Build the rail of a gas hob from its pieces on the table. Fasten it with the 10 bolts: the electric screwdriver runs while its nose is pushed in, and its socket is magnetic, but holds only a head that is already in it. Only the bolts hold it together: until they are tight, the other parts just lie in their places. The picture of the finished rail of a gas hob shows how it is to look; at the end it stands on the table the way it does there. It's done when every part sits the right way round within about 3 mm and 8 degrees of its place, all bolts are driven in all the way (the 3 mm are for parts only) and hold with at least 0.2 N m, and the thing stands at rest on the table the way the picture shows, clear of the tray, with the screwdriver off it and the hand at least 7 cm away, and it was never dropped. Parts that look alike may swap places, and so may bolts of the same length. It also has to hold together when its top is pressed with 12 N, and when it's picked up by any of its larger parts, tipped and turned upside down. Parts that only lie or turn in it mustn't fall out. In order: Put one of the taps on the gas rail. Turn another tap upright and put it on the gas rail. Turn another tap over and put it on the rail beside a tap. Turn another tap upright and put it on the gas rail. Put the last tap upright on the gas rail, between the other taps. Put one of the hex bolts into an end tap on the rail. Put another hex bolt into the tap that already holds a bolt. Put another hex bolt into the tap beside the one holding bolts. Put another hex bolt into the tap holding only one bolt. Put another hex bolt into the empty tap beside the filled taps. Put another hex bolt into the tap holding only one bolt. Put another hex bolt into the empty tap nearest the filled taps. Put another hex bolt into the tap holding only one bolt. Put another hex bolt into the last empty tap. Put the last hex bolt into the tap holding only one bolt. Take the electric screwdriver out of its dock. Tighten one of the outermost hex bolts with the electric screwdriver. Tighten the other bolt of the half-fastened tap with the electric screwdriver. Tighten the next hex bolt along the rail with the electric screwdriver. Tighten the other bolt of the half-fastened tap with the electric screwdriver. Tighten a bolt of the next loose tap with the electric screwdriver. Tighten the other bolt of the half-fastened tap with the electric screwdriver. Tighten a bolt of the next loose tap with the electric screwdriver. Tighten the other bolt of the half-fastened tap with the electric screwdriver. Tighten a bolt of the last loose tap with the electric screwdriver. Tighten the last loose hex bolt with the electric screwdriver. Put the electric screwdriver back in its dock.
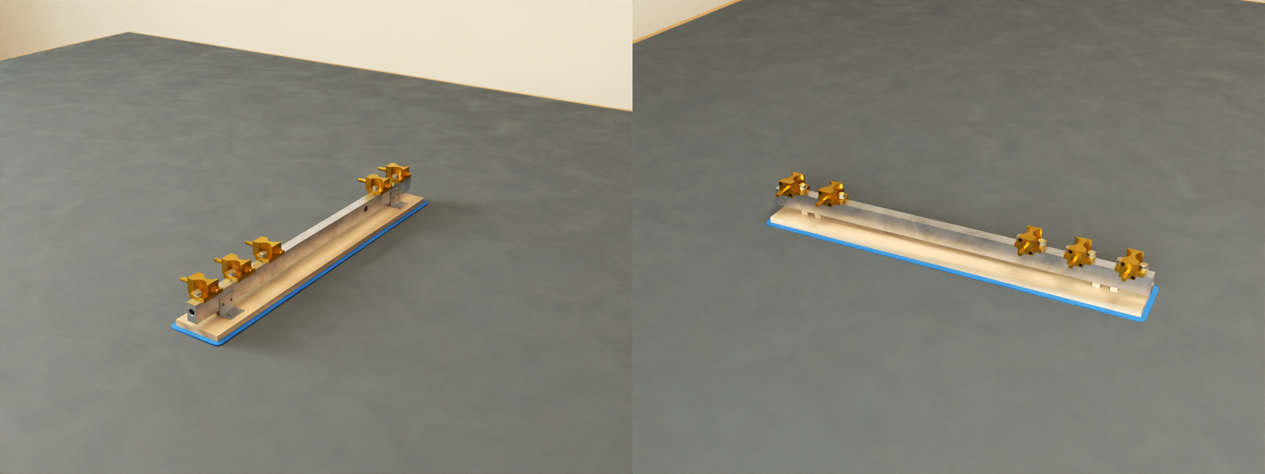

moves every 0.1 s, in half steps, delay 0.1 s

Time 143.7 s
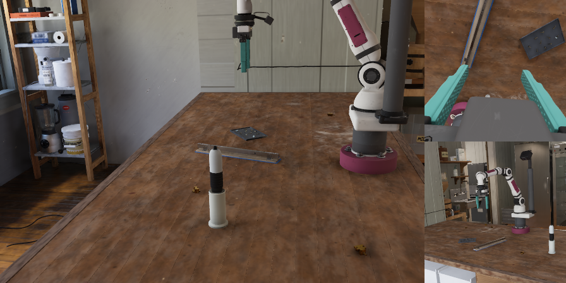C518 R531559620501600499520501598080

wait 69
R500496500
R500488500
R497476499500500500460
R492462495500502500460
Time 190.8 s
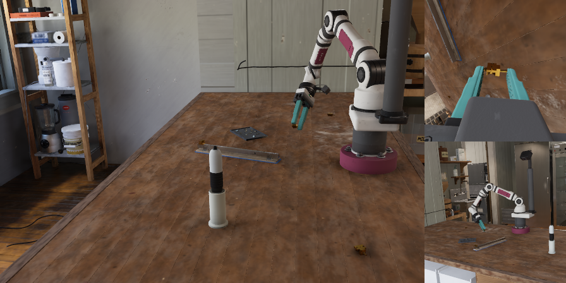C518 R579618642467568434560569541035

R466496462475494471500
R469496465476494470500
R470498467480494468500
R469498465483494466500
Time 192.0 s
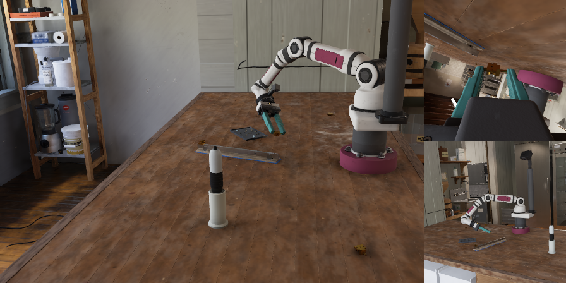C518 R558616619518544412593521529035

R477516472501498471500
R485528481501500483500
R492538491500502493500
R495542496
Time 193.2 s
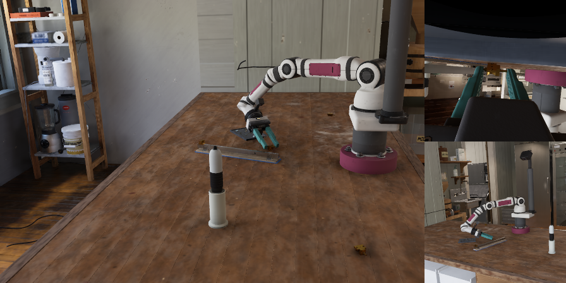C518 R553627613529539413595500531035

R499504503
hold
hold
hold
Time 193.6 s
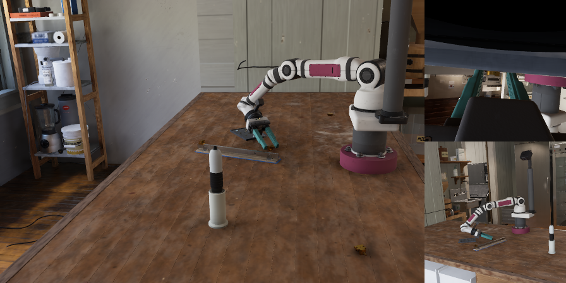C518 R552627614529539413595500531035

R500502500
R501504502
hold
R501504502
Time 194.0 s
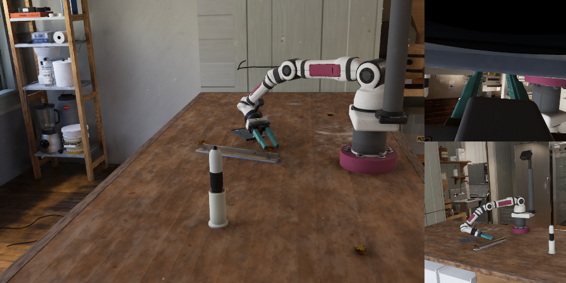C518 R552628614528539412595500531035

hold
hold
R500502500
hold
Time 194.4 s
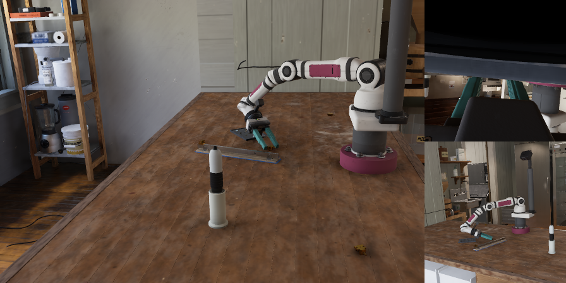C518 R552628614528539412595500531035

R500502500
hold
hold
R500502500500500500510
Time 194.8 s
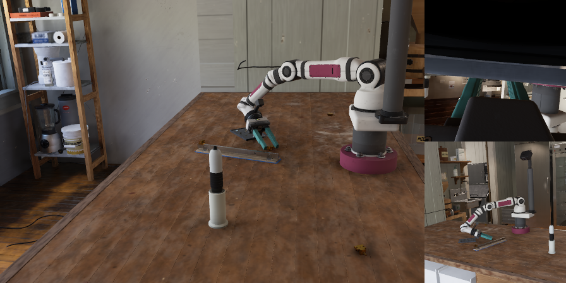C518 R552628614529539413595500531035

hold
R502500499
hold
hold
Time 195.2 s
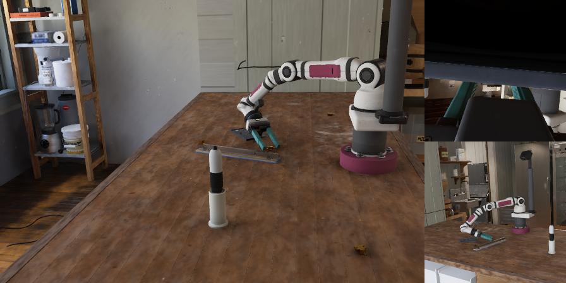C518 R553628614529539412595500531045

hold
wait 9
R500494500
R500482500
R500468500501500502484
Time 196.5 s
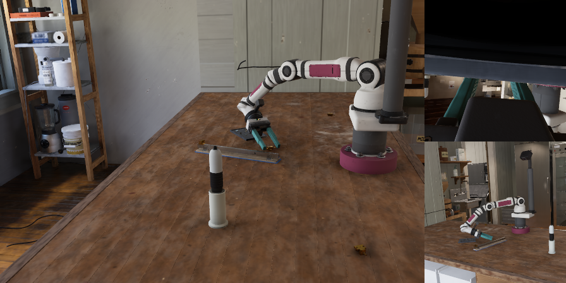C518 R553628614529539413595500531045

R503456501501498502500
R507456500503490505500
R513470501506482513500
R517486501507474519500
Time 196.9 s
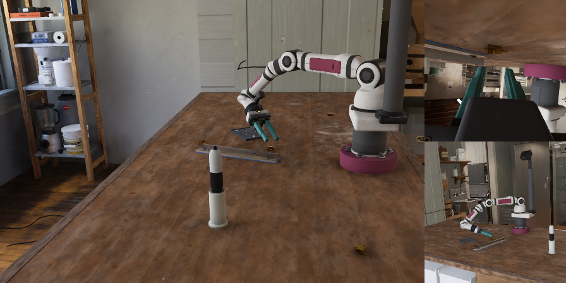C518 R553620614530541414594501533029

R520494502507472522500
R520498502508470523500
R518502503510470522500
R515504505510470522500
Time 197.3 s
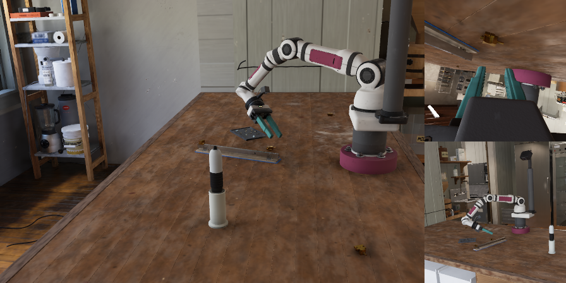C518 R557618614538551423585513551029

R513504506510472522500
R509506504511472524500
R507508503511470524500
R505506504511470524500
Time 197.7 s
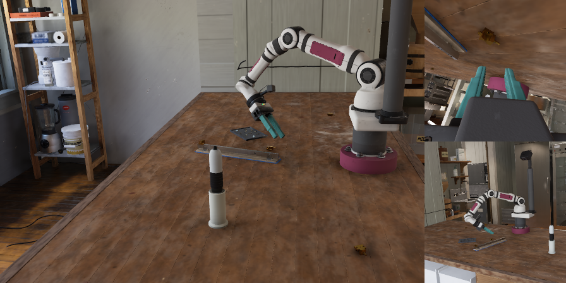C518 R560619615543563435570522568029

R503506505511472524500
R500506504511472524500
R499506506511472524500
R495506503511472524500
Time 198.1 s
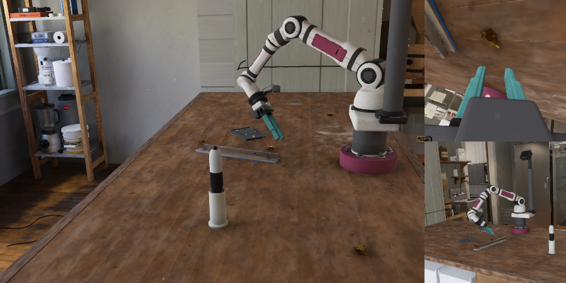C518 R561621616543575450550527582029

R492506503511472524500
R489504502511472524500
R489504502511472524500
R489504502511474524500
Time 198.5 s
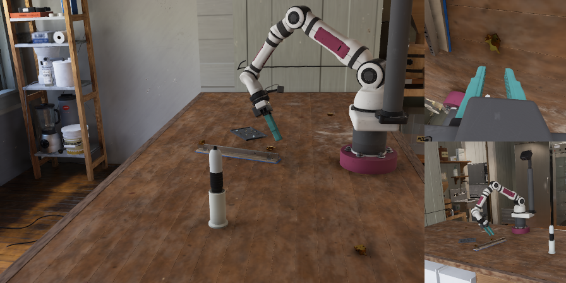C518 R560622616537585464528527592029

R487504501512474523500
R486502500512474523500
R486502497513474525500
R486502497513474525500
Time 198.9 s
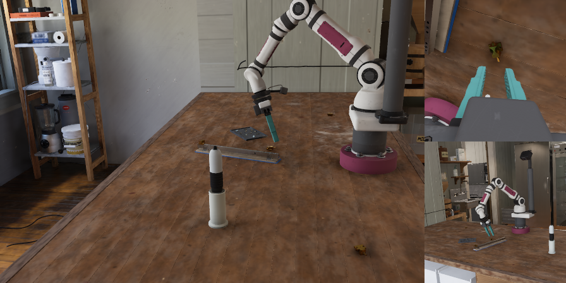C518 R557623616528594478505522598029

R482500495513472525500
R482498495512474523500
R487498494511478521500
R490502495509482518500
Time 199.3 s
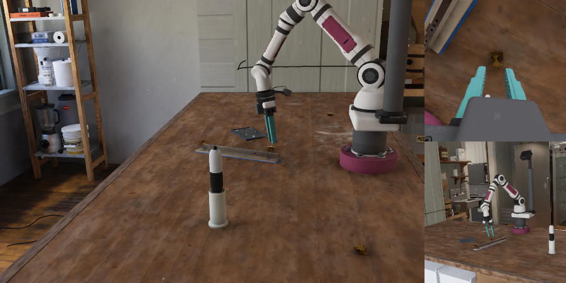C518 R554623615514599491483511598029

R492504495507486515500
R493504497506490510500
R496506498504492507500
R497508499502494503500
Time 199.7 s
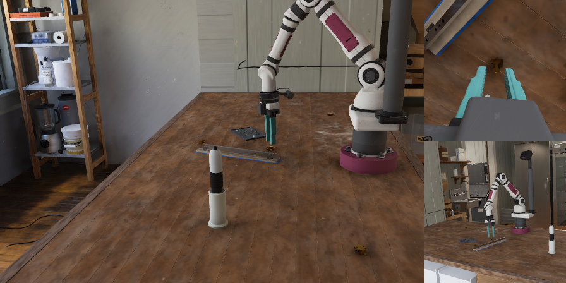C518 R552624614503600498472503596029

R499508498
R499506498501498502500
R502504499501500502500
hold
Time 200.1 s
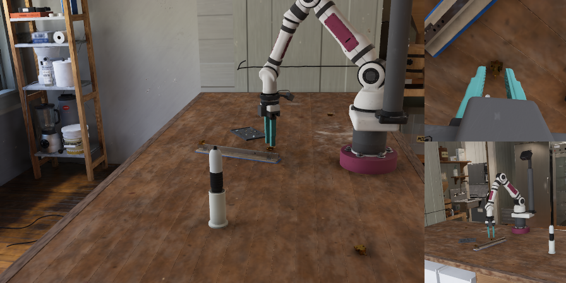C518 R552625614502600500469501595029

hold
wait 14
R498504501500500500490
R497510502
R495514503
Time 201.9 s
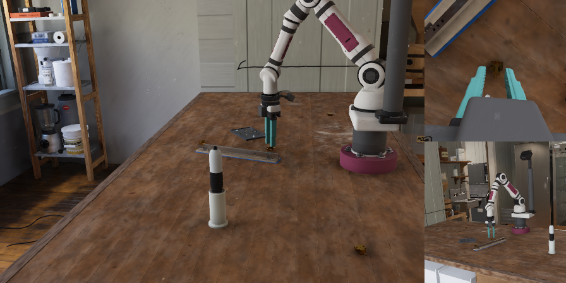C518 R552626614501600500469501595027

R497514502
R498512501
R498510501
R498506501
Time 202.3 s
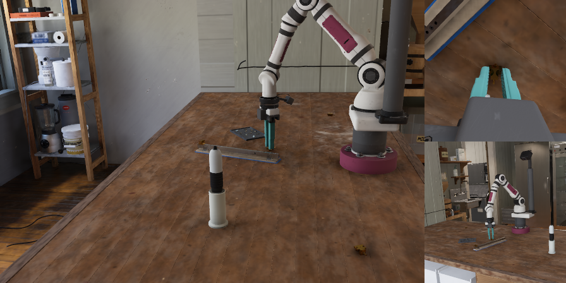C518 R551628615501600500469501595019

hold
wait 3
R500500500500500500494
hold
R500500500500500500494
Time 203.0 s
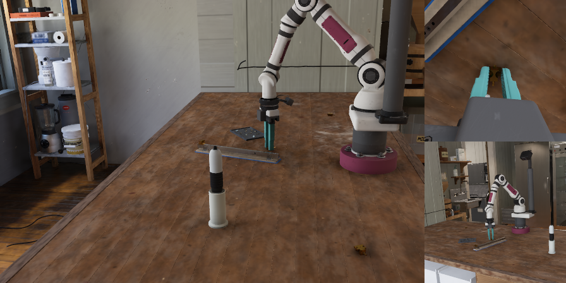C518 R551629615501600500469501595019

R500500500500500500496
hold
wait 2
R502496499500500500496
R503492498500500500504
